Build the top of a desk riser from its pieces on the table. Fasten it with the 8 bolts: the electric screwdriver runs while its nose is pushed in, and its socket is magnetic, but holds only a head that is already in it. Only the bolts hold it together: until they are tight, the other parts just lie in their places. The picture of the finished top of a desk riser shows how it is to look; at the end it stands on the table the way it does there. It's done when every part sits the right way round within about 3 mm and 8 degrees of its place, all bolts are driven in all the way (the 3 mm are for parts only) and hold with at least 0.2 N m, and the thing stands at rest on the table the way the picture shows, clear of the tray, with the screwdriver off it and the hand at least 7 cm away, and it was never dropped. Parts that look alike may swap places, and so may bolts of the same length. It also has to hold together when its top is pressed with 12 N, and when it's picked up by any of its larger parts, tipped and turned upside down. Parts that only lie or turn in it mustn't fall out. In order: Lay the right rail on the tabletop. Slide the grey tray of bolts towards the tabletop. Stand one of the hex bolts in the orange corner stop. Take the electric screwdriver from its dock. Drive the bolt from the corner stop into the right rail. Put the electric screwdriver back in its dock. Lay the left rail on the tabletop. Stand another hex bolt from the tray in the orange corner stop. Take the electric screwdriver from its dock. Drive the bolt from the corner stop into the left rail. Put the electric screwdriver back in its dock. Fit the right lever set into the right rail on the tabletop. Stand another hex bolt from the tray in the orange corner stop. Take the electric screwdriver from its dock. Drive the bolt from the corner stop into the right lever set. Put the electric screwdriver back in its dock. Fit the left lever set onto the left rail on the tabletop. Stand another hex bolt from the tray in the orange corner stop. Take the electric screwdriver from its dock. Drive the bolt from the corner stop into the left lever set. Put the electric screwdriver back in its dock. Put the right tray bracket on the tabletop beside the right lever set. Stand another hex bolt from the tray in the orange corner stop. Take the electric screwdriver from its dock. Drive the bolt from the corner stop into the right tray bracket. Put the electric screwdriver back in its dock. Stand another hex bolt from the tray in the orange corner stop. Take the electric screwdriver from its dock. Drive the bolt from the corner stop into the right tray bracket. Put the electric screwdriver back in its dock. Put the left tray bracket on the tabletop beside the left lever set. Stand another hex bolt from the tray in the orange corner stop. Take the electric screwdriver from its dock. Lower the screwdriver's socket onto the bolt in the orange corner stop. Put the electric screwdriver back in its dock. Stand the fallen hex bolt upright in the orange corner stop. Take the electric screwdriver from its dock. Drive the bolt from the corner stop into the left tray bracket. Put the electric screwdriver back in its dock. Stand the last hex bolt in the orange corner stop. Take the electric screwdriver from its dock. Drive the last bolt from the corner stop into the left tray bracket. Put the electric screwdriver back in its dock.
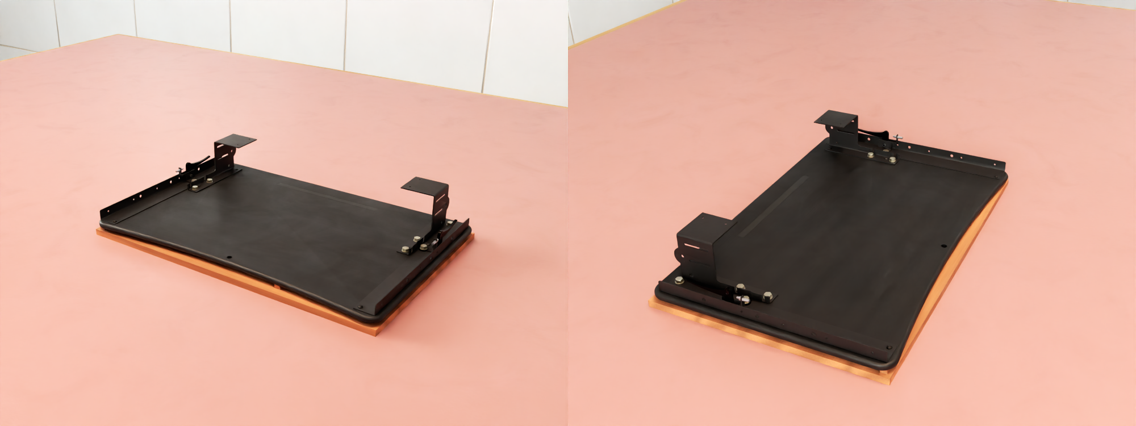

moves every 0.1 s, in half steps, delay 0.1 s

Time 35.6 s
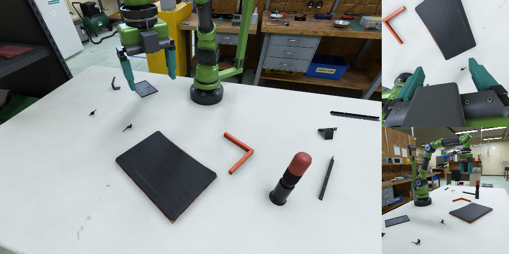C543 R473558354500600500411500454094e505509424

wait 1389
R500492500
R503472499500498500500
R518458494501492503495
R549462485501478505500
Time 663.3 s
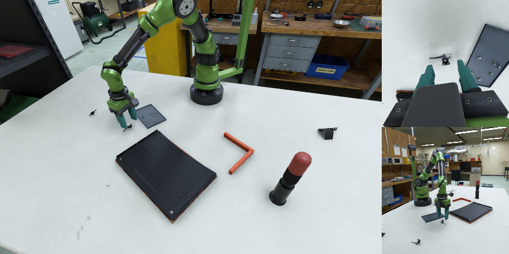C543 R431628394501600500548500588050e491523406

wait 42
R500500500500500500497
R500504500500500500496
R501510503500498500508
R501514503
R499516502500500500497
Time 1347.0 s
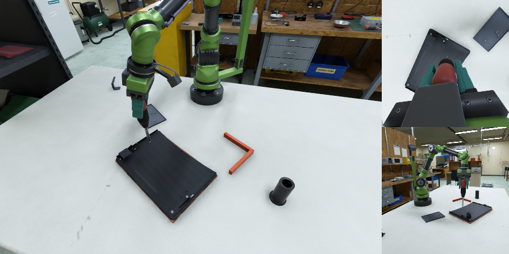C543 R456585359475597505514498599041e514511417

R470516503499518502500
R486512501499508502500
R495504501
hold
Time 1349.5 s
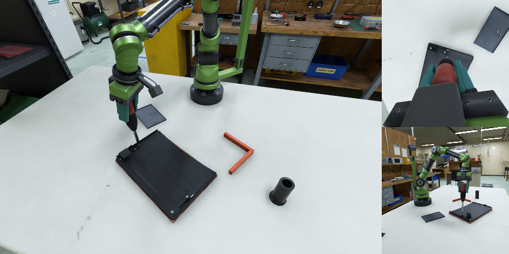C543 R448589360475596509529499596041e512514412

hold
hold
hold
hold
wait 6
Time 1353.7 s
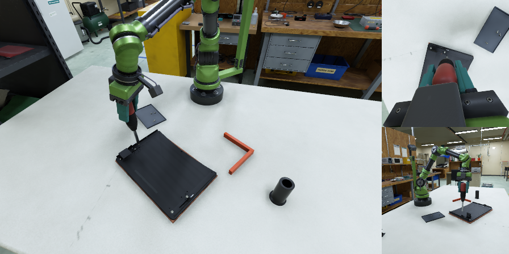C543 R448589360475596509529499596041e512514412

hold
hold
hold
hold
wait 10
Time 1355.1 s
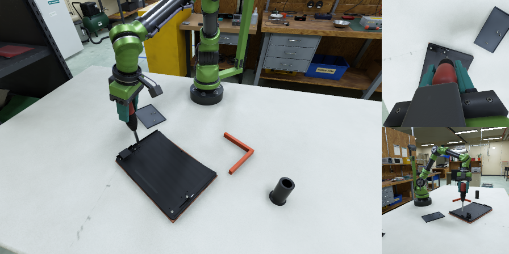C543 R448589360475596509529499596041e512514412

hold
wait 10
R500506500
R498520499
R498526499
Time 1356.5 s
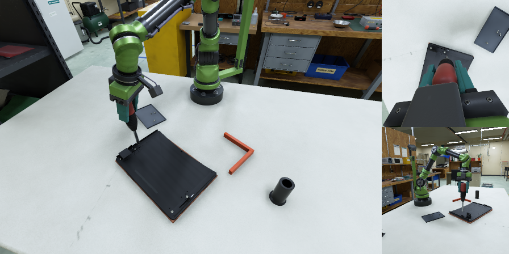C543 R448590360475596509530499596041e512514411

R498522499
R498514499
hold
hold
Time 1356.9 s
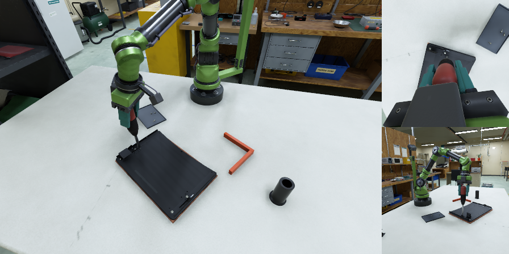C543 R447595360475596509529498596041e512515409

hold
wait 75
R501498498503500499500
hold
hold
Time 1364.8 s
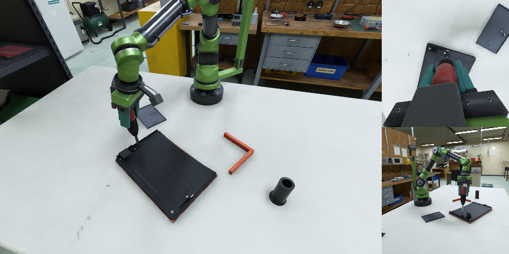C543 R447595360475596510529497596041e512516409

R500498500
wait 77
R501500503499500502500
R501500505496500502500
hold
hold
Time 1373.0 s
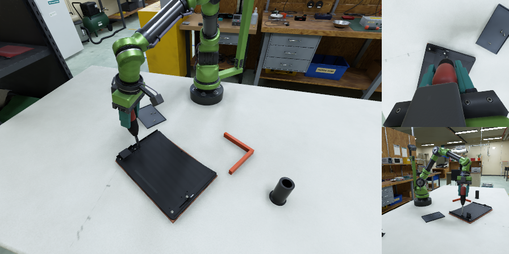C543 R447595360474596509530499596041e512515410

hold
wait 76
R500502500
R500506500
R500508500
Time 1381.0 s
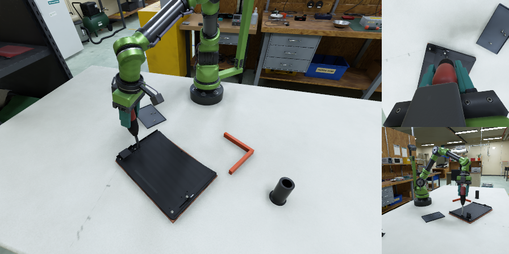C543 R447595360474596509529499596041e512515410

R501506498
hold
hold
hold
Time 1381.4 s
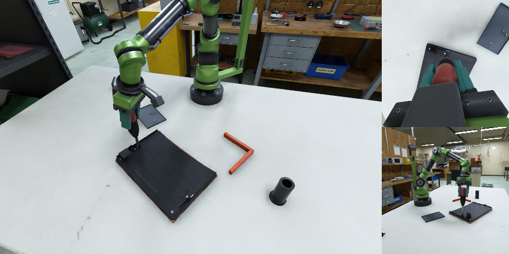C543 R447597360474596509529499596041e512516409

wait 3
R502500501
hold
R502500501
R501500503
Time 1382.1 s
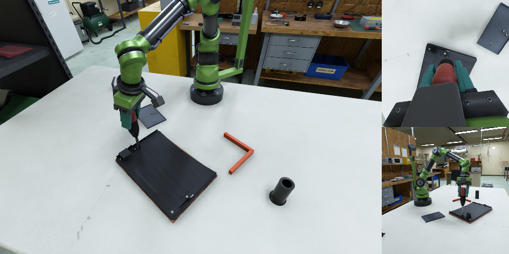C543 R448597360474596509529499596041e512515410

R499500502
R498500499
R499500497
hold
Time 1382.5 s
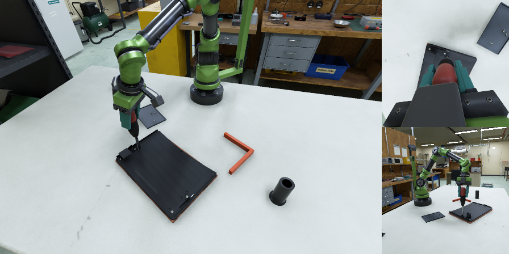C543 R447597360474596509530499596041e512515410

R503500499
hold
hold
R500500500
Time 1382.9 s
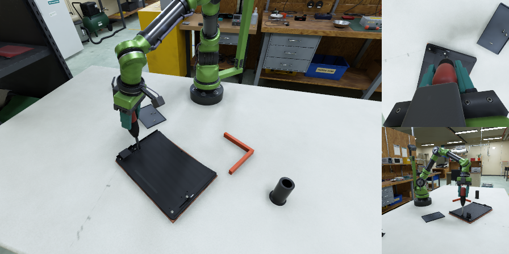C543 R448597360474596509529499596041e512515409

hold
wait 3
Re507504492
hold
hold
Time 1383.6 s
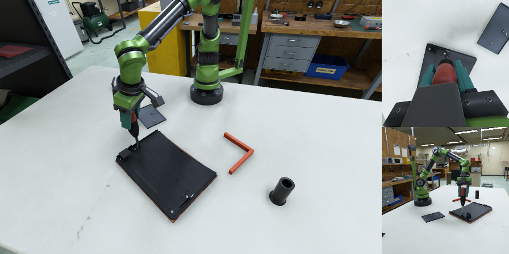C543 R447597360474596509530499596041e513516409

hold
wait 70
R503500499
R504500500
R504500500
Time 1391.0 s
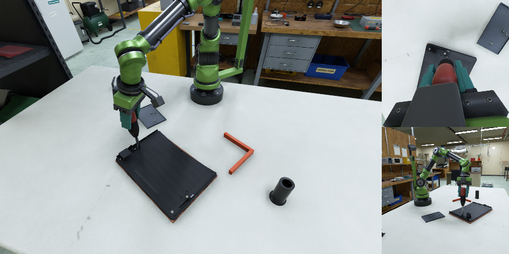C543 R448597360474596509530499596041e513516409

R502500501
hold
R499500502
R498500499
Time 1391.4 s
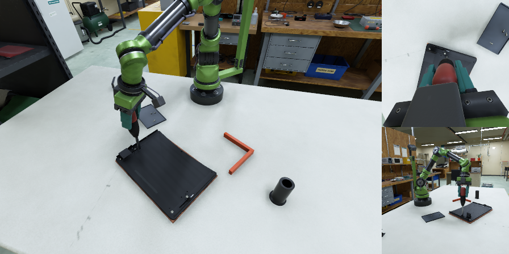C543 R448597360473596509529500596041e514516409

R499500497
R504500498
R505500499
R504500500
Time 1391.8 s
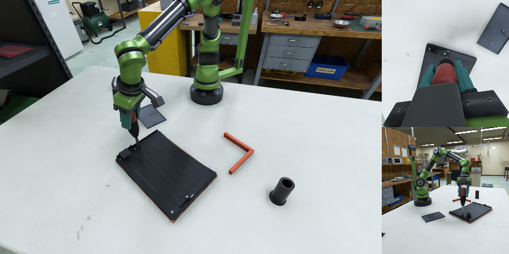C543 R448597360474596509530499596041e514516408

R502500501
R500500500
hold
hold
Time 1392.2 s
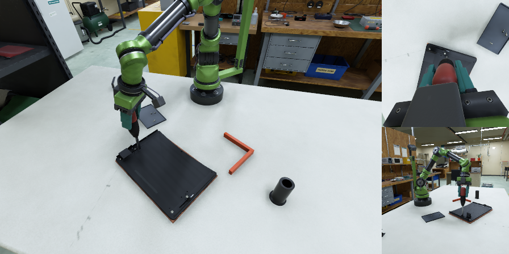C543 R448597360473596509529499596041e514516409

hold
hold
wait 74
R500500500
R499500502
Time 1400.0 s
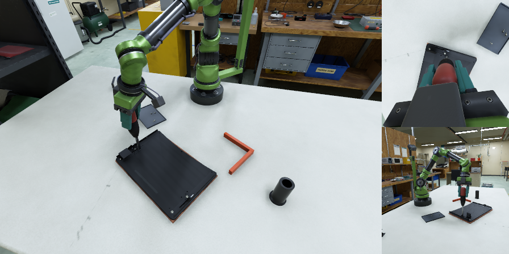C543 R448597360474596509529499596041e514516409

hold
hold
R500500500
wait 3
R500502500
R502506501
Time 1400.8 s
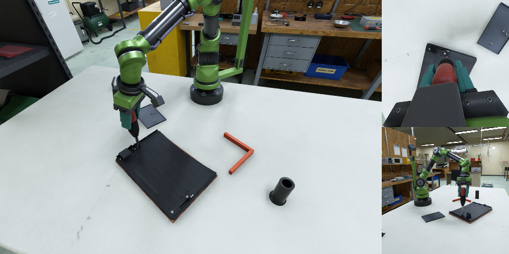C543 R447597360474596509529499596041e513516409

R502508501
R502508501
R502508501
hold
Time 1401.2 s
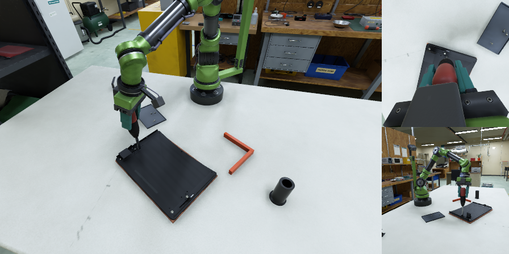C543 R448597360474596509530499596041e513516409

hold
hold
hold
hold
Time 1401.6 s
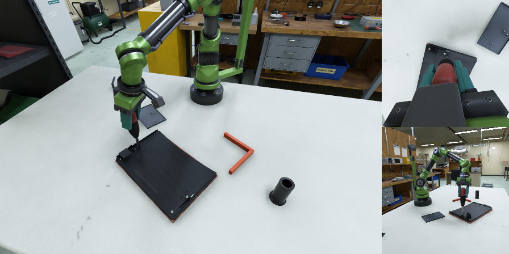C543 R448597360474596509530499596041e513516409

hold
hold
hold
hold
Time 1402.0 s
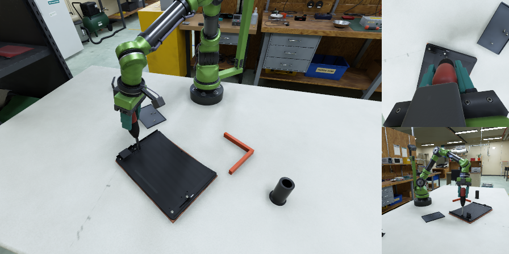C543 R448598360474596509529499596041e513516409

hold
hold
hold
hold
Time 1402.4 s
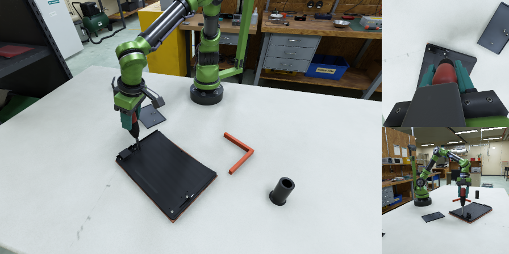C543 R448598361474596509530500596041e513516409

hold
R502506501
R502508501
hold
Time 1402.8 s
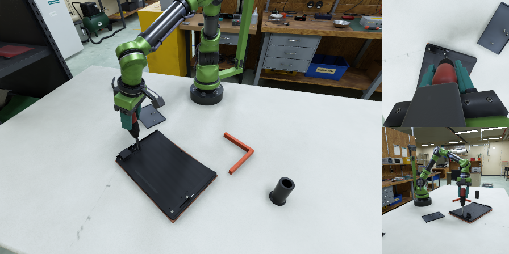C543 R448598361474596509530500596041e513516409

R502508501
hold
R502508501
R502510501
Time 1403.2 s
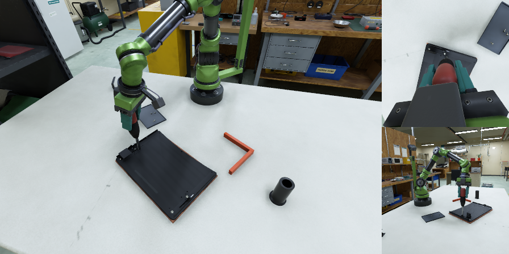C543 R448598361474596509530500596041e513516408

hold
hold
hold
hold
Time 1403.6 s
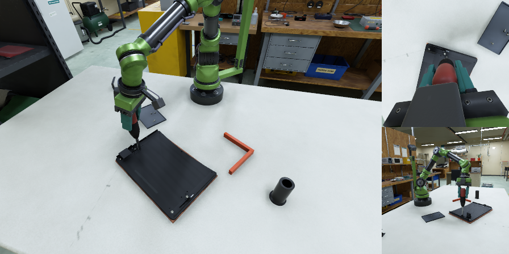C543 R448598360474596509530499596041e513516408

hold
hold
hold
hold
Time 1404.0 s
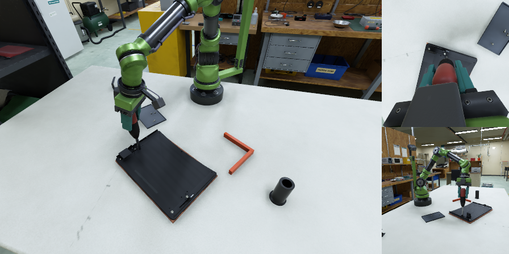C543 R448598361474596509529499596041e513516408

hold
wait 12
Re509508489
hold
R502502501
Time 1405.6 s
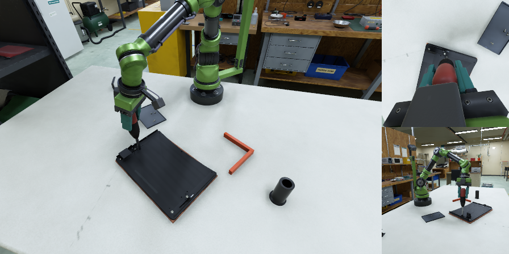C543 R448598361474596509530499596041e514517408

R502496501
hold
hold
R500504500
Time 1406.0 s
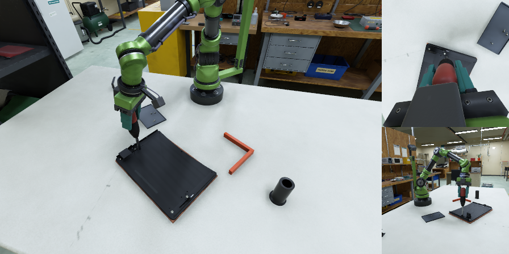C543 R448598361474596509530500596041e515517408

R500506500
R502508501
R502510501
R502510501
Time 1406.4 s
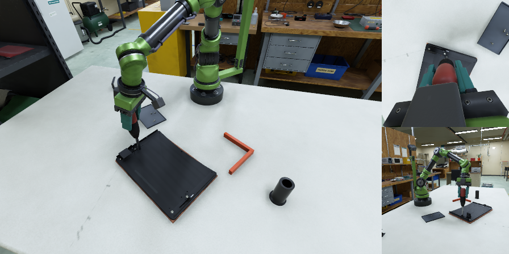C543 R448598361474596509529499596041e515517407

hold
hold
hold
R500504500
R500500500
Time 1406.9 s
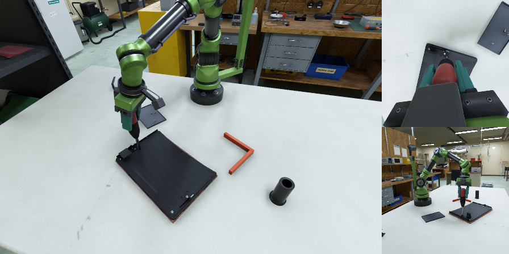C543 R448598361474596509529499596041e515517407

R500498500
R500498500
R500498500
hold
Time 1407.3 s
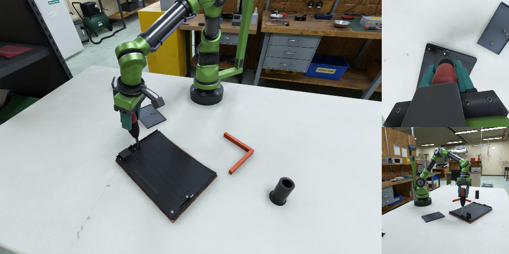C543 R448598360474596509529499596041e515517407

hold
hold
hold
hold
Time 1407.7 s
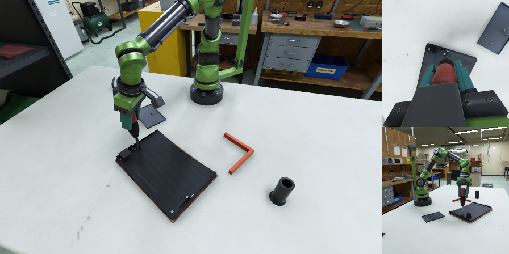C543 R447598360474596509529499596041e515517407

R503500499502500501500
R507500497501500505500
R511500497502500508500
R512500496503500511500
R515500495504500512500
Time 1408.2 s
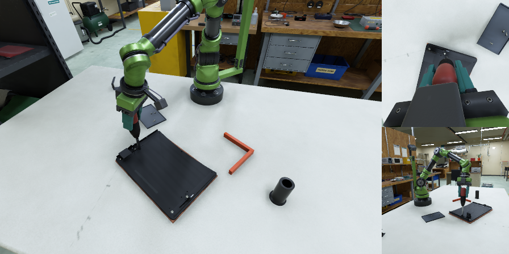C543 R449598360470595510529499596041e517517407

R518502494505502515500
R518502494504500516500
R518502494506500518500
R518504494506500518500
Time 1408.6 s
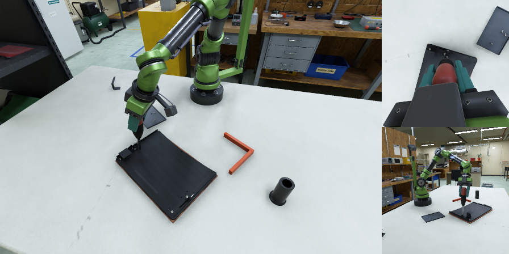C543 R453598359460591513530499595041e523518406

R518504494506500518500
R516504496505500515500
R515504495505500515500
R514504497503500514500
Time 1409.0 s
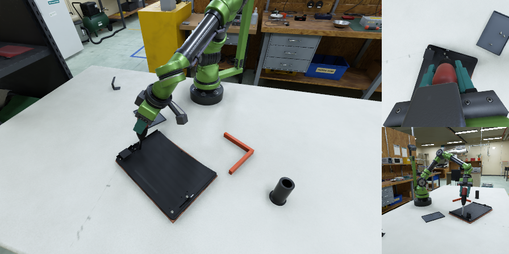C543 R457599358449584517530499595041e530520405

R511504497503500511500
R507502497503500507500
hold
hold
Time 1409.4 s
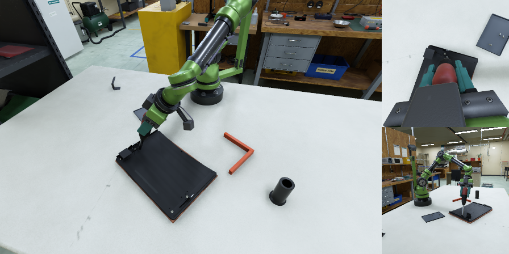C543 R459600357442579519530499595041e535523403

R500496500
R502490501
R505480499
R508472495
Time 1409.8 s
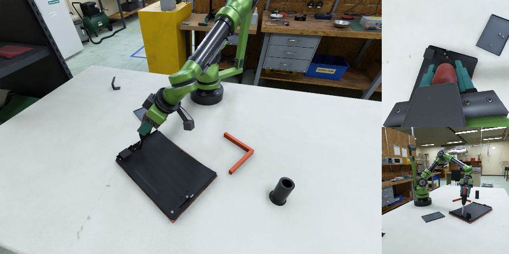C543 R459599357442579519530499595041e535522404

R508470495
R508478498
R505488499
hold
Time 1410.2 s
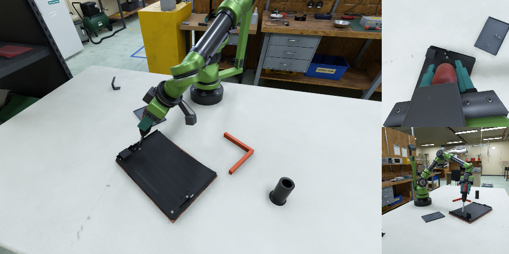C543 R461594356442579519530499595041e535521406

hold
hold
Re513510494
hold
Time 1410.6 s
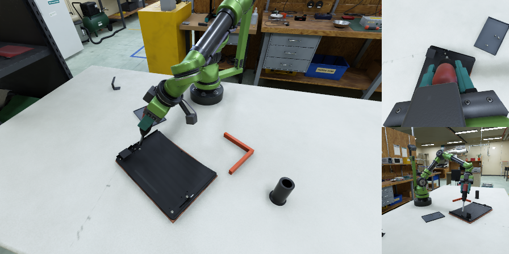C543 R461593356442579519530499595041e535521406

hold
R500498500
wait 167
R509492496502496501500
R525478490501488498500
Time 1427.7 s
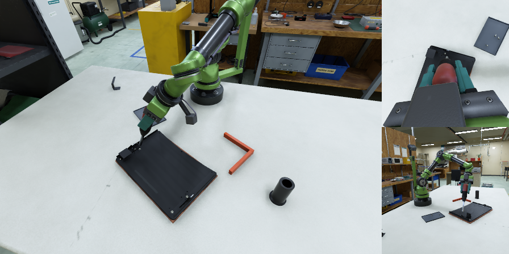C543 R461593356442579519530499595041e537522405

R546468479504476493500
R569464467507464488500
R584462458509454485500
R589464458509450485500
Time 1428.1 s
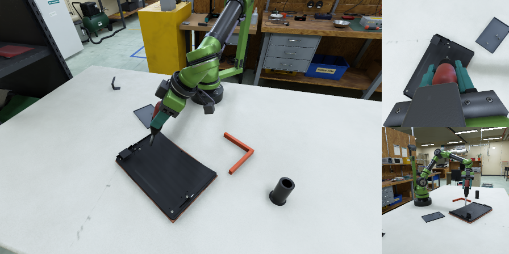C543 R473586350444583509508494600041e538518411

R590468459509450485500
R593472458509448485500
R597474456508446486500
R600478455508446486500
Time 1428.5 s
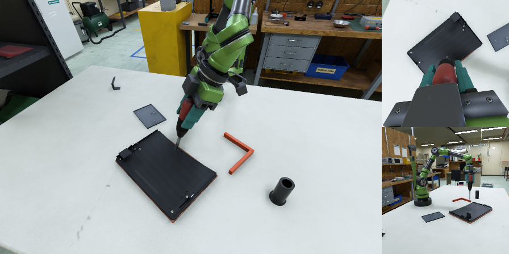C543 R494580341454589495468488594041e537514418

R598480454508444486500
R595484455506444487500
R595486455505444489500
R596486453506444490500
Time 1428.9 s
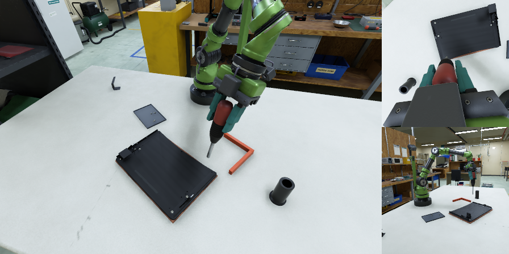C543 R516576331468593483430489571041e536513419

R598486454506442490500
R597488456505442489500
R600494455503442490500
R600498455503442490500
